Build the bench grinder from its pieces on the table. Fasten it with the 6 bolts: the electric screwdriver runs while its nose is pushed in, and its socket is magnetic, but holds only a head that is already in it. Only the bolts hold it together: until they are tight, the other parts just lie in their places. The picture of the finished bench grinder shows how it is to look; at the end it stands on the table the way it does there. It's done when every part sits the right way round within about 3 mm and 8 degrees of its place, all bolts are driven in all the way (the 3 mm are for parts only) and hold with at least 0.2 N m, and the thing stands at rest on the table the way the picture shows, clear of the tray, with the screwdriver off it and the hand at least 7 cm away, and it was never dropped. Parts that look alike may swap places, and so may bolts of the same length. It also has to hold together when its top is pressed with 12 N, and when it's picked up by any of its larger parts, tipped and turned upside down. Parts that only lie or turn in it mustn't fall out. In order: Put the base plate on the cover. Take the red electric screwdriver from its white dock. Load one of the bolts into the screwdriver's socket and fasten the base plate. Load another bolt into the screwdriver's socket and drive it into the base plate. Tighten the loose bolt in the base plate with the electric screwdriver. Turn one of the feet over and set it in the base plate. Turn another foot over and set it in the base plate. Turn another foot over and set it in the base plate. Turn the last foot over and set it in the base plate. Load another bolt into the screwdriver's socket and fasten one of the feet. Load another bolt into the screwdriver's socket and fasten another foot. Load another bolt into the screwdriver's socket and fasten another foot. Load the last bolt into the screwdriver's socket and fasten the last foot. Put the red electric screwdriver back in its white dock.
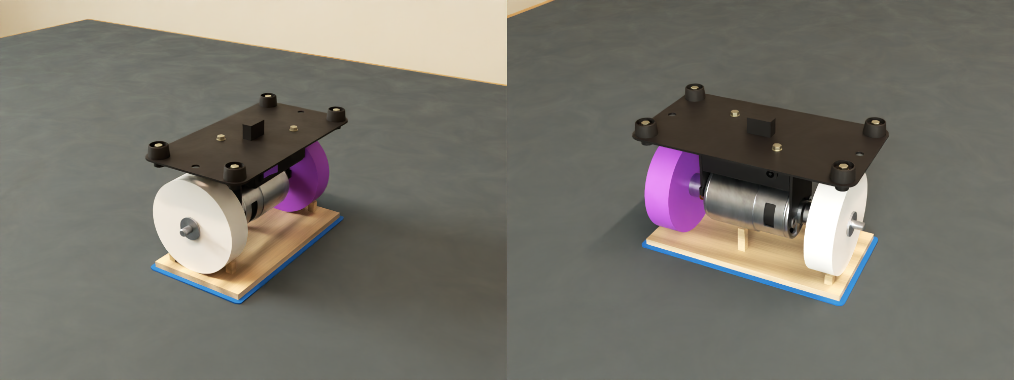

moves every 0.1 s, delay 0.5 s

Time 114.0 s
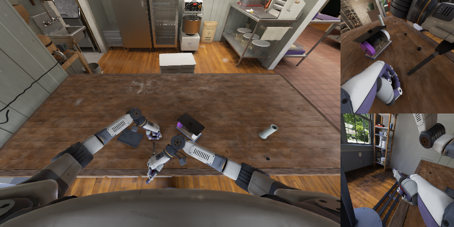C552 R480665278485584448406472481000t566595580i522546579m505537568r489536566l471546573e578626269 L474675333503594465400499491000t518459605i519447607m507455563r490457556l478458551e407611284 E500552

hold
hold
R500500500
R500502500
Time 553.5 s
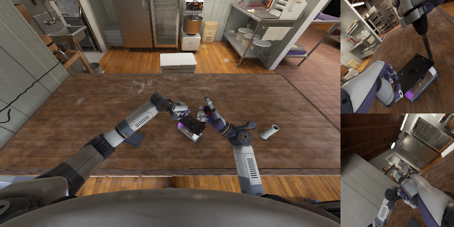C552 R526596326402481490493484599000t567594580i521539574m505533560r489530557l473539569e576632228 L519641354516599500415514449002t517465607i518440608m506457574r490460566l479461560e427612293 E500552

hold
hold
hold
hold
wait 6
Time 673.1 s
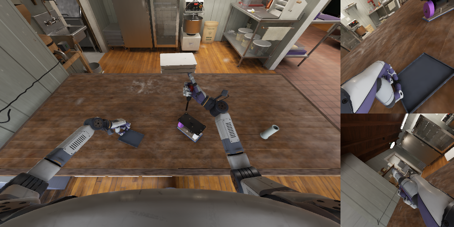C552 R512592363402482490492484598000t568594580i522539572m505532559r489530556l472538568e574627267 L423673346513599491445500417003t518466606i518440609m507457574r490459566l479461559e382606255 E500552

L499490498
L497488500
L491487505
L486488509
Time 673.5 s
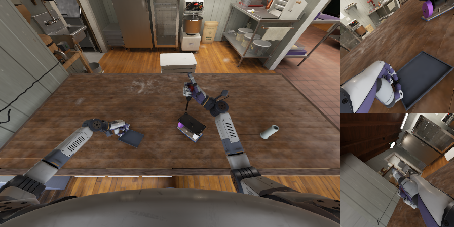C552 R512592363402482490492484598000t568594580i522539572m505532559r489530556l472538568e574627267 L422673345513599491445500417002t518466606i518440608m507457574r490459566l479461559e381606254 E500552

L483489511
L486492509
hold
L498498502
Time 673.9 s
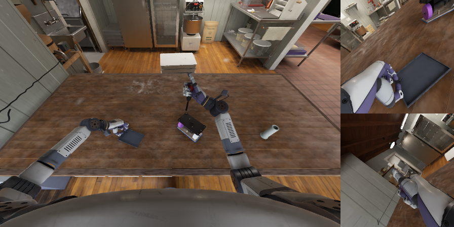C552 R512592363402482490492484598000t568594580i522539572m505532559r489530556l472538568e574627267 L421670344513599491445500417002t518466606i518441608m507457574r490459566l479461559e380604253 E500552

hold
hold
hold
hold
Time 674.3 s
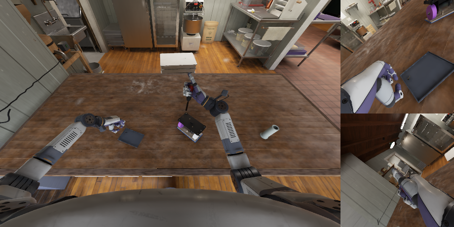C552 R512592363402482490492484598000t568594580i522539572m505532559r489530556l472538568e574627267 L415666348513599491445500417002t518466606i518441608m507457574r490459566l479461559e379602255 E500552

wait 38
L500500500500501499500
L501500500500505499500
L502499500499511499500
L504498500499518499500
L505498500499524499500
L506499500498528499500
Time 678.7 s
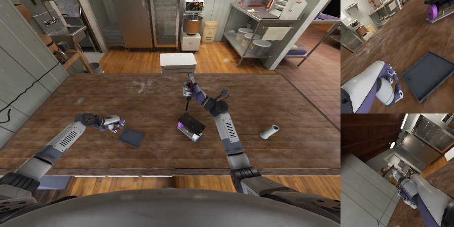C552 R512592363402482490492484598000t568594580i522539572m505532559r489530556l472538568e574627267 L415666348513599491445500417002t518466606i518441608m507457574r490459566l479461559e379602256 E500552

L506499499498530498500
L506498499498530498500
L507498499498530499500
L508498500497530500500
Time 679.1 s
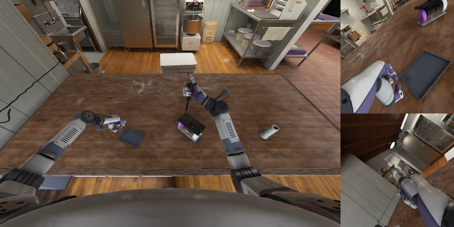C552 R512592363402482490492484598000t568594580i522539572m505532559r489530556l472538568e574627267 L416665348513598487429500430002t518466606i518441608m507457574r490459566l479461559e381603261 E500552

L508499500497531500500
L508499499497531500500
L507500498497530500500
L507500498497530501500
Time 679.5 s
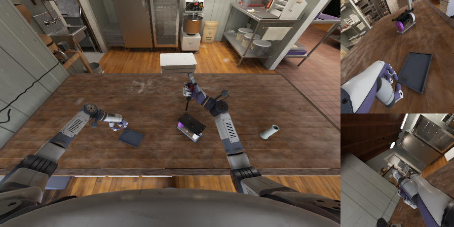C552 R512592363402482490492484598000t568594580i522539572m505532559r489530556l472538568e574627267 L419665347508598480407500463002t518466606i518441608m507457574r490459566l479461559e387603273 E500552

L507500498497530501500
L508500498497530501500
L508500498497530501500
L507500498498530501500
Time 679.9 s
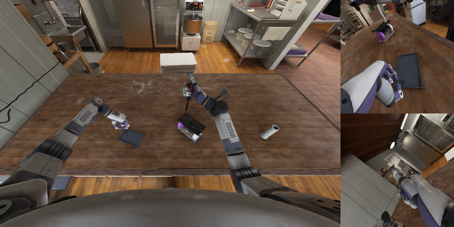C552 R512592363402482490492484598000t568594580i522539572m505532559r489530556l472538568e574627267 L421664347500597475400499498002t518466606i518441608m507457574r490459566l479461559e393601283 E500552

L507500498498531502500
L507501498498530502500
L508502498498530502500
L508502498498530502500
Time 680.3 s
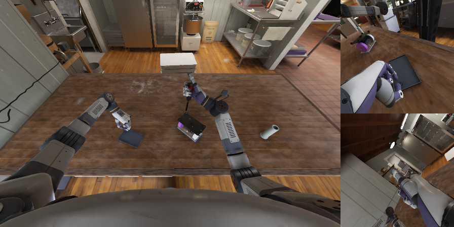C552 R512592363402482490492484598000t568594580i522539572m505532559r489530556l472538568e574627267 L423665346487596474409499542002t518466606i518441608m507457574r490459566l479461559e405597296 E500552

L508502497498530502500
L508502497499531503500e510498505
L508502497499530503500e504495505
L507502497499528503500e501492506
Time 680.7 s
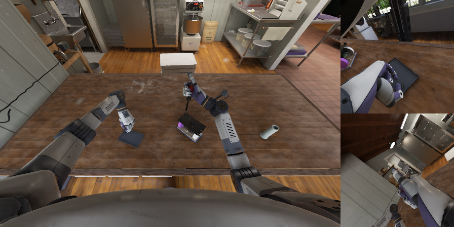C552 R512592363402482490492484598000t568594580i522539572m505532559r489530556l472538568e574627267 L425665346477595478429499571002t518466606i518441608m507457574r490459566l479461559e411596301 E500552

L506502497499525502500e499491506
L504501498500518501500
L502501498500512500500
hold
